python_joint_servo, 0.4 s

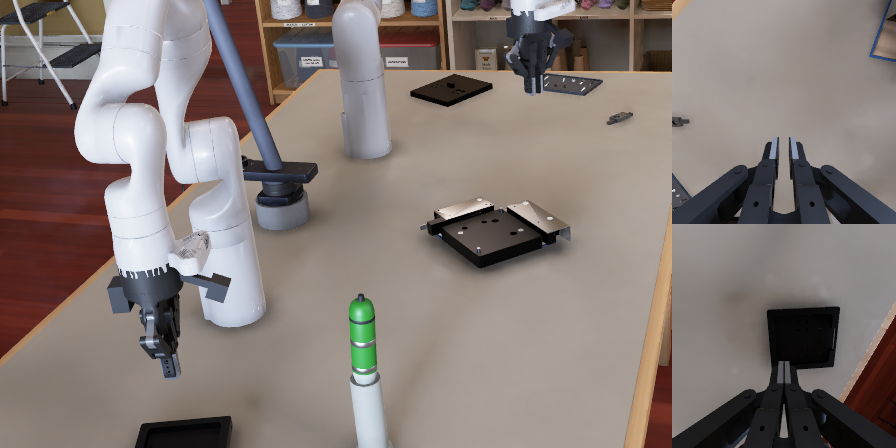R joints -61 17 20 126 -11 35 106, 137 -648 131, 2 -4 -100, 30 -95 5, 0. L joints -12 19 -21 113 9 49 21, 422 299 172, 0 0 -100, -58 -82 0, 11. Camera 810 -1582 851, -36 82 -44, 93 35 -12
right.servo_j([-1.070, 0.295, 0.341, 2.207, -0.191, 0.616, 1.857])
right.gripper.move(0.000)
left.servo_j([-0.203, 0.329, -0.363, 1.978, 0.156, 0.859, 0.374])
left.gripper.move(0.011)

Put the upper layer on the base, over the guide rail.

right.servo_j([-1.098, 0.313, 0.319, 2.220, -0.201, 0.579, 1.902])
left.servo_j([-0.204, 0.329, -0.363, 1.978, 0.155, 0.858, 0.375])
